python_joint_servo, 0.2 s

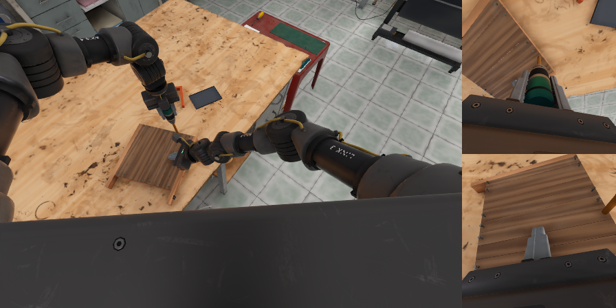R joints 53 -10 -120 54 0 -7 -106, 474 218 47, 25 74 -63, 95 -32 0, 0. L joints 83 18 -108 67 -68 2 -19, 594 203 177, -1 0 -100, 35 -94 0, 35. Torso joints 879. Base. Camera 109 -5 793, 44 -3 -90, -6 -100 0
right.servo_j([0.929, -0.172, -2.090, 0.936, 0.002, -0.129, -1.847])
right.gripper.move(0.000)
left.servo_j([1.442, 0.314, -1.889, 1.175, -1.194, 0.030, -0.336])
left.gripper.move(0.035)
torso.move(0.879)
base.move(0.000, 0.000, 0.000)

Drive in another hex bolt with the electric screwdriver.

right.servo_j([0.922, -0.185, -2.093, 0.901, -0.015, -0.112, -1.842])
left.servo_j([1.431, 0.307, -1.895, 1.152, -1.182, 0.035, -0.351])
left.gripper.move(0.020)
torso.move(0.878)
base.move(0.000, 0.000, -0.001)
